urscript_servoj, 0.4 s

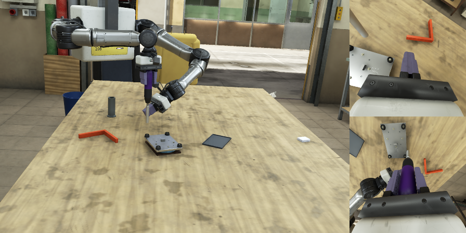R joints 92 19 -88 75 -91 91 -122, 621 -74 298, 5 1 -100, -4 -100 -1, 32. L joints 70 30 -97 89 -54 30 -67, 520 -16 125, -3 -85 -53, -100 4 0, 0. Torso joints 344. Base. Camera 1906 -840 633, -78 55 -31, 56 83 6
servoj([1.5990, 0.3298, -1.5343, 1.3017, -1.5897, 1.5916, -2.1348]) # right
rq_move(167) # right
servoj([1.2141, 0.5179, -1.6872, 1.5505, -0.9364, 0.5284, -1.1660]) # left
rq_move(255) # left
set_torso([0.344])
set_base([0.000, 0.000, 0.0000])

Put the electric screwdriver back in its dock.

servoj([1.6006, 0.3262, -1.5330, 1.2958, -1.5893, 1.5918, -2.1369]) # right
rq_move(255) # right
servoj([1.2138, 0.5190, -1.6843, 1.5470, -0.9342, 0.5334, -1.1702]) # left
rq_move(245) # left
set_base([-0.057, -0.093, 0.0841])
